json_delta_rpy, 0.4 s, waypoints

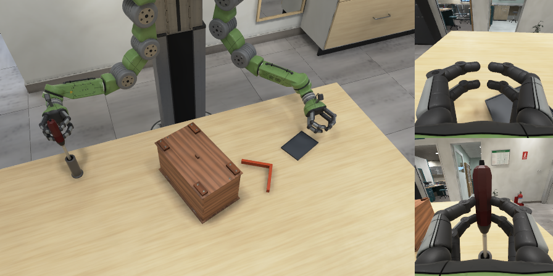R 435 -622 1013, 100 -1 8, 0 -100 -3, 18, tips 18 -18 145, 18 16 145, -18 16 145, -18 -18 145. L 652 425 859, 97 0 -26, 0 -100 0, 12, tips 18 14 131, 18 -14 130, -18 -14 130, -18 14 130. Base. Camera 1420 -403 1988, -61 23 -76, 34 94 0

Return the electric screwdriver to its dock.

{"right": {"position": {"x": -0.3, "y": 1.2, "z": -51.7}, "rotation": {"roll": 0.0, "pitch": -0.1, "yaw": 0.4}, "grip": 0.02, "thumb": {"thumb_x": 0.0, "thumb_y": 22.2, "thumb_z": -11.0}, "index": {"index_x": 0.0, "index_y": -32.9, "index_z": -18.4}, "middle": {"middle_x": 0.0, "middle_y": -32.9, "middle_z": -18.4}, "ring": {"ring_x": 1.0, "ring_y": 33.5, "ring_z": -17.9}}, "left": {"position": {"x": -0.2, "y": 1.0, "z": -0.3}, "rotation": {"roll": -0.1, "pitch": -0.2, "yaw": -0.1}, "index": {"index_x": 0.0, "index_y": 0.2, "index_z": 0.4}, "middle": {"middle_x": 0.0, "middle_y": -0.1, "middle_z": -0.1}, "ring": {"ring_x": 0.0, "ring_y": 0.1, "ring_z": 0.0}}, "base": {"forward": -0.2, "left": 0.1, "turn_left": 0.0}}
